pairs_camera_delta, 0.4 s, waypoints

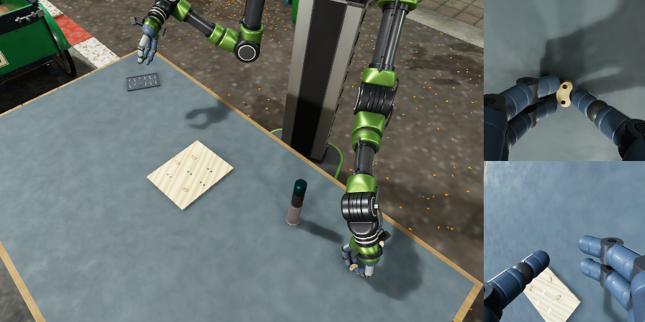R -360 -371 1239, -36 89 29, 9 -27 96, 26, tips 0 -22 146, 12 21 147, -12 21 147. L 333 308 1002, 1 63 78, 43 70 -57, 11, tips 0 15 146, 12 -12 147, -12 -13 146. Base. Camera 992, 0 -63 -78

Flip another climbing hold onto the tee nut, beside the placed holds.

R: position x=+0 y=+0 z=+0 grip=+1 thumb thumb_x=+0 thumb_y=+0 thumb_z=+0 index index_x=+0 index_y=-1 index_z=+0 middle middle_x=+0 middle_y=-1 middle_z=+0 | L: position x=+0 y=-1 z=+0 rotation rx=+0.3 ry=+0.0 rz=+0.1 grip=-11 thumb thumb_x=+0 thumb_y=-9 thumb_z=+0 index index_x=+0 index_y=+8 index_z=+0 middle middle_x=+0 middle_y=+6 middle_z=+0 | base forward=+0 left=+0 turn_left=+0.0
